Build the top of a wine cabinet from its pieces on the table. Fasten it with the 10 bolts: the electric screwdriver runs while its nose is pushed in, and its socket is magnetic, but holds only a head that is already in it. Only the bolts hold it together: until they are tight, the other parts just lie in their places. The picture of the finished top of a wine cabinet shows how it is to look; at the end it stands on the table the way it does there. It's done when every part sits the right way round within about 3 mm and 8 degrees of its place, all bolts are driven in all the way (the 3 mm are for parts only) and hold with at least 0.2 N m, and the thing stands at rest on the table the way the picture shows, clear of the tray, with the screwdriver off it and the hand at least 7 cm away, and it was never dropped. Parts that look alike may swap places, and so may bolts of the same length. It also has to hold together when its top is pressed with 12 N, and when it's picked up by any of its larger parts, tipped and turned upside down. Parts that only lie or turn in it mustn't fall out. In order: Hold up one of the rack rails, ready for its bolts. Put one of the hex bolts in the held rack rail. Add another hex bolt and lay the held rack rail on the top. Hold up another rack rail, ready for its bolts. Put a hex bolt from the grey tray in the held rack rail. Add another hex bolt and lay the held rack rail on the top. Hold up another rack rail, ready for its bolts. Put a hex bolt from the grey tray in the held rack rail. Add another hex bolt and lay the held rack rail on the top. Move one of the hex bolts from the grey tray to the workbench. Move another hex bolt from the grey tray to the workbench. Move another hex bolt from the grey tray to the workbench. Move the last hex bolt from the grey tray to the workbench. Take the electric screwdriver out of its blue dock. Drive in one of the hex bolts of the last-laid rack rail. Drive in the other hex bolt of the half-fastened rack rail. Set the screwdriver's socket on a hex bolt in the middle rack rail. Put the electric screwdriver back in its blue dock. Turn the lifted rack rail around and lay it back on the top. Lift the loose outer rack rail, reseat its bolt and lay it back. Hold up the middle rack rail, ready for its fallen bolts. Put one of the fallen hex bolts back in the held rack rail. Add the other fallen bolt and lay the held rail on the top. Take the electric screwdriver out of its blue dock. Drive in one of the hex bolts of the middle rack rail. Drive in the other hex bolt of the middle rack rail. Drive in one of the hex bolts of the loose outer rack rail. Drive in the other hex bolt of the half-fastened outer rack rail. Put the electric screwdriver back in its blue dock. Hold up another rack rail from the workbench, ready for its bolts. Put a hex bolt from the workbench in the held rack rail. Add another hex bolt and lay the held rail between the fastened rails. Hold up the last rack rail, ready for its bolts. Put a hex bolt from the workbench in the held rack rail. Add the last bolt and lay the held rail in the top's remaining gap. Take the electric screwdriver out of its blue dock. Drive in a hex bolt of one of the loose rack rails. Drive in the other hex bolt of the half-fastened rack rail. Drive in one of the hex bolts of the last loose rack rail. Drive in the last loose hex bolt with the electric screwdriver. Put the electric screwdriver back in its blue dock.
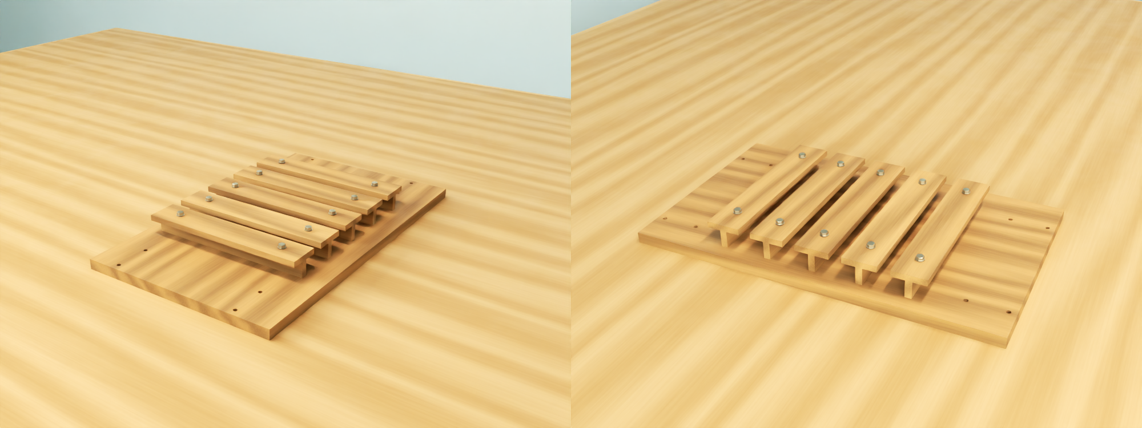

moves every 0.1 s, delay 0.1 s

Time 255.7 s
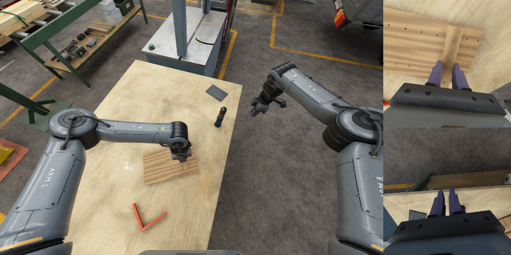C564 R591664352501600502477502403014e599571281 L487683290499600500597501524028e422582288 E500564

L500505500
hold
hold
hold
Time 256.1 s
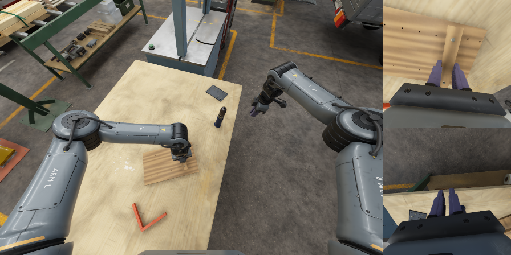C564 R591665352501600502477502403014e599571281 L487685290499600500597501524028e422583287 E500564

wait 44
L501502500
L501505499500501500500
L500507498
L500507498
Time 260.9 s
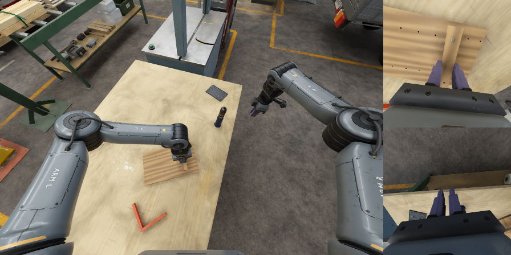C564 R591665352501600502477502403014e599571281 L488687290499600500597501523028e423584287 E500564

L500505499
L500503501
L500503501
hold
